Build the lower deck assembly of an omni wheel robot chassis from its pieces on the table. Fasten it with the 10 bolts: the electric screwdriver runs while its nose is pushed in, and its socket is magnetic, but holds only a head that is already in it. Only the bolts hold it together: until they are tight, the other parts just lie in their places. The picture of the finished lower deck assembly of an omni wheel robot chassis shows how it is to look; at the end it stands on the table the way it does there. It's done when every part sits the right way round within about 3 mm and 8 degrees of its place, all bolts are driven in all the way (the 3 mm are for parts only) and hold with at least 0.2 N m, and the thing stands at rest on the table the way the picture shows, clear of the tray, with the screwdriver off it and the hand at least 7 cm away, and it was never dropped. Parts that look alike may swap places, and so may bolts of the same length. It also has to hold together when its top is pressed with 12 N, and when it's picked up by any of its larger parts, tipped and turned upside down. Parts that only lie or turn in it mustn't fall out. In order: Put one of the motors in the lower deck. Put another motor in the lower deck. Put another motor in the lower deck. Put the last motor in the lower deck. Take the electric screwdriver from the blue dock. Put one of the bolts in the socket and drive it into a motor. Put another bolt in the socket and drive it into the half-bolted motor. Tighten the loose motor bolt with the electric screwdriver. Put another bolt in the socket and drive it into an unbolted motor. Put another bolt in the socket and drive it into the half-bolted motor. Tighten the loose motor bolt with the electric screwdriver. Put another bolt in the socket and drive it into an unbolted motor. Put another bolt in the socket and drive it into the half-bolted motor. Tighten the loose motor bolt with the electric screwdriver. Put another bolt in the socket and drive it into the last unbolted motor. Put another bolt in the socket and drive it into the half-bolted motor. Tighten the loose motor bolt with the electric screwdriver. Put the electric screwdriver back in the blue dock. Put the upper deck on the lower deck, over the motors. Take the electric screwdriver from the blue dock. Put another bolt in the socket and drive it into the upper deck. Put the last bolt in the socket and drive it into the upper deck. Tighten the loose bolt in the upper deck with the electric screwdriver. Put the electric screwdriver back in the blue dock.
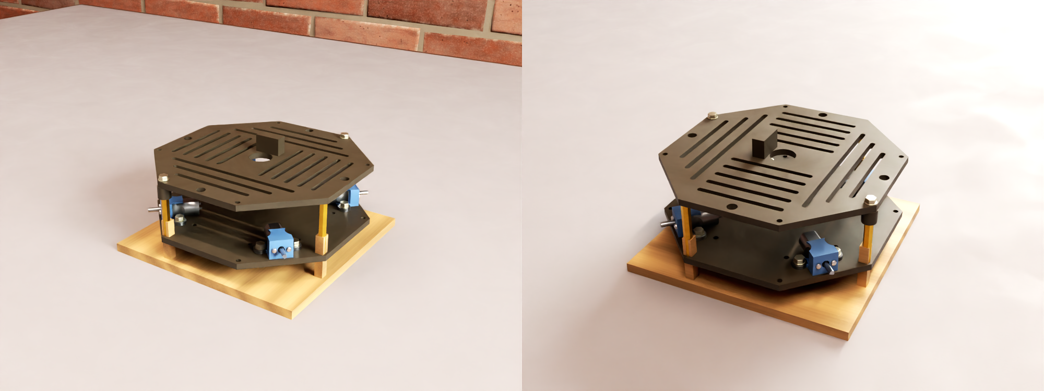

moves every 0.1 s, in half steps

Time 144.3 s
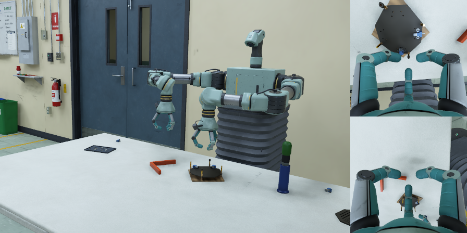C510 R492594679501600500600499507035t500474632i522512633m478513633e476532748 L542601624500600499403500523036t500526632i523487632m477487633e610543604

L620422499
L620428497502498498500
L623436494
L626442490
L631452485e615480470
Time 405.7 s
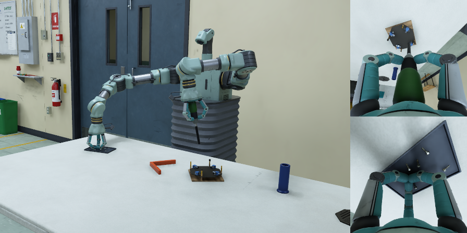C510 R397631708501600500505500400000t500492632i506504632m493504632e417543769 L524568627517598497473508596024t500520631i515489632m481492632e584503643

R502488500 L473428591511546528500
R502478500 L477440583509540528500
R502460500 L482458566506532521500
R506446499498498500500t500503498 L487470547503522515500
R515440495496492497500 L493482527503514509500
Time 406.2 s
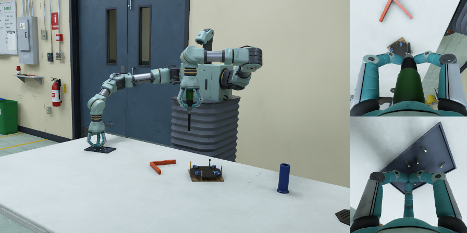C510 R397627708501600500505500400000t500492632i506504632m493504632e417541770 L519558642500600500498500600024t500520631i515489632m481492632e590500644

R527440485493482495500 L497490514
R550448472486464489500 L501494506502502502500
R572456464481448484500
R591464456473434479500
R605468450469426478500
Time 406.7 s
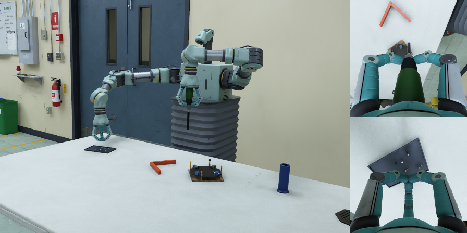C510 R407617702510599492529489405000t500492632i506504632m493504632e416537773 L519557643498600501501499600024t500520631i515489632m481492632e591500644

R609472447465422479500
R612474445461422481500
R612476445457422482500
R612478445452424485500
R614478443448424486500
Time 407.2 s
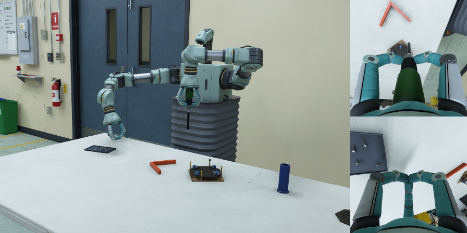C510 R427613691529593478566464434000t500492632i506504632m493504632e416541773 L519557643498600501501499600024t500520631i515489632m481492632e591500644

R614478443445426490500 Li480512482
R614476442442430494500
R614476442440432495500
R614478442436434496500 Lm523511482
R613478439433436498500
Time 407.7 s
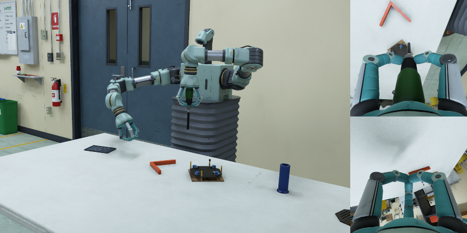C510 R452609677550578463583445496000t500492632i506504632m493504632e418549769 L519557643498600501501499600024t500520631i515489632m481492632e591500644

R613478439429440501500
R615478440426444503500
R617478440424448504500
R617478440424452506500
R615478440421456508500
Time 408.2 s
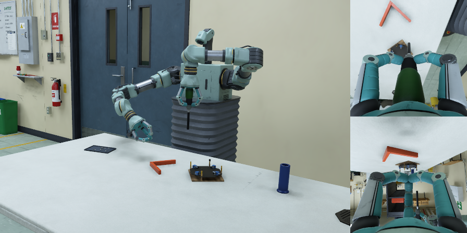C510 R475604664566558452575459553000t500492632i506504632m493504632e424562763 L519557643498600501501499600024t500520631i515489632m481493632e591500644

R613480439419460510500
R613480439417464511500
R615480440414466513500
R616480442412472513500
R612482443412476514500
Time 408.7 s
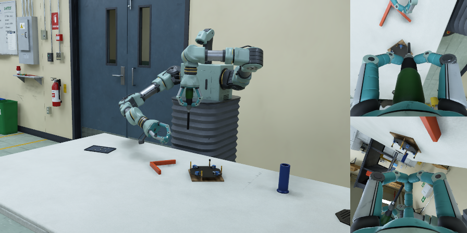C510 R498600652576534444558504581000t500492632i506504632m493504632e437577754 L519557643498600501501499600024t500520631i515489632m481493632e591500644

R605482448418480514500 Lm523510482
R590484453427484511500
R570486464444490508500
R551490477460494505500
R530494489477498504500 L499496504
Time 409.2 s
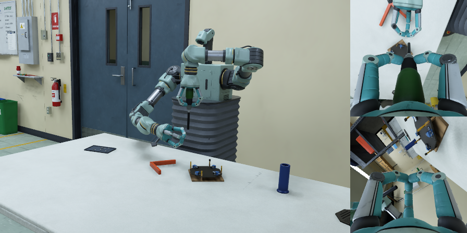C510 R515597642580513442548545576000t500492632i506504632m493504632e453589746 L519557643498600501501499600024t500520631i515489632m481493632e591500644

R515496497
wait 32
Li480513482
hold
hold
hold
hold
hold
L496504501500502500500
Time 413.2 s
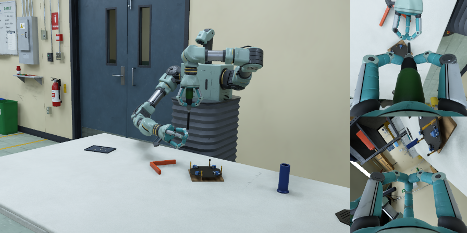C510 R517597642580511442547549574000t500492632i506504632m493504632e455591746 L519557643498600501501499600024t500520631i515489632m481493632e591500644

L492514499
L487528496500504500500
L485536495500506500500
L487532496
L492522499
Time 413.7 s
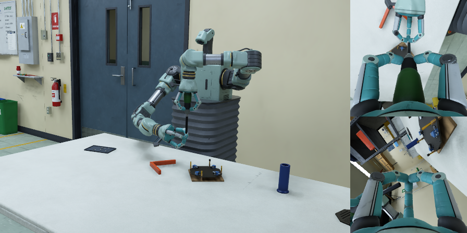C510 R517597641580511442547549574000t500492632i506504632m493504632e455591746 L517563642498600501504499600024t500520631i515489632m481493632e588503643

R499494504 L496512501
L499506504
Li480513483
L500500502
L502498502498494500500
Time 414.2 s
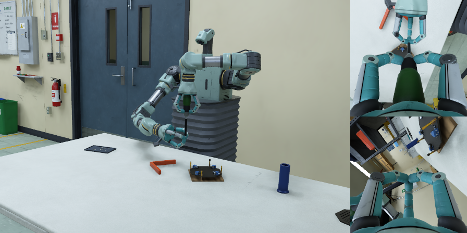C510 R517596642580511442547549574000t500492632i506504632m493504632e455590746 L516565642498600501504499600024t500520631i515489632m481492632e588504642

L503498505498486500500
R502496502 L501498504500484500500
hold
L499498504500506500500
L497498504500522500500
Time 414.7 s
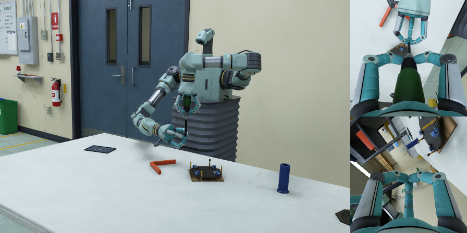C510 R517596641580511442547549574000t500492632i506504632m493504632e455590746 L516565642498600501497499600024t500520631i515489632m481492632e588505642

L497498504500528500500
L500498502500524500500
L502498502500508500500
L501498504500492500500
L501496504500488500500
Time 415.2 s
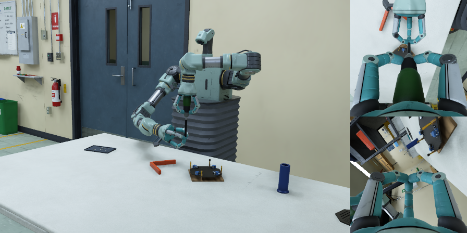C510 R517596641580511442547549574000t500492632i506504632m493504632e455590746 L516566642498600501509499600024t500520631i515489632m481492632e588504642

L501490504
L501478504
L501464504
L501454504
L501450504
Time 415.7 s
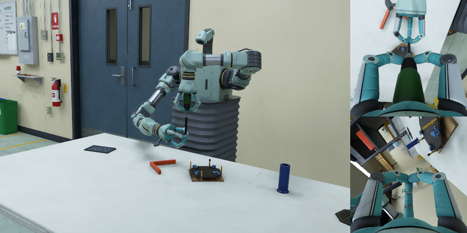C510 R517596641580510442547549574000t500492632i506504632m494504632e455590746 L516562642498600501505499600024t500520631i515489632m481492632e589502643

R499498504i496497497m505497497 L500462502
R499496504t500504498 L499496504
hold
Ri495497496
R502496502
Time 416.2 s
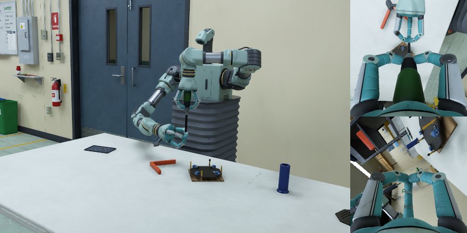C510 R517596642580511442547549574000t500492632i506504632m494503632e455590746 L516560642498600501505499600024t500520631i515489632m481492632e588501643

hold
hold
hold
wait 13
Li480512483
hold
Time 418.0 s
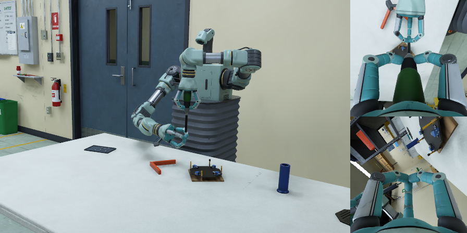C510 R517596641580511442547549574000t500492632i506504632m494503632e455590746 L516560642498600501505499600024t500520631i515489632m481492632e588501643

hold
hold
hold
hold
hold
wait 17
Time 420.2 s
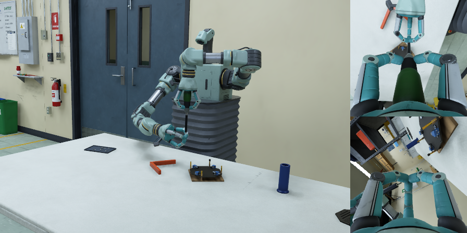C510 R517596641580511442547549574000t500492632i506504632m494503632e455590746 L516560642498600501505499600024t500520631i515489632m481492632e588501643

hold
hold
hold
hold
hold
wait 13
